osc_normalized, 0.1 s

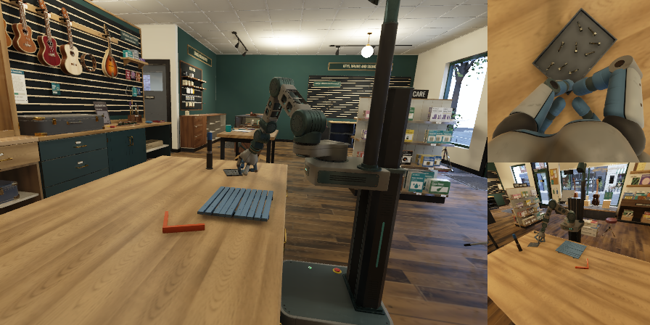R 518 -236 20, 46 -23 -86, -86 -36 -36, 1, tips 0 1 157, 21 0 124, 0 21 124, -21 0 125. Base. Camera 290 1224 398, 14 -97 -21, -99 -15 4

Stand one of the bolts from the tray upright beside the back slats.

[0.000, 0.000, 0.000, 0.000, 0.000, 0.000, 0.95, 0.000, -0.006, 0.003, 0.000, 0.000, 0.000, 0.000, 0.000, 0.000, 0.000, 0.000, 0.000, 0.000, 0.000, 0.000]
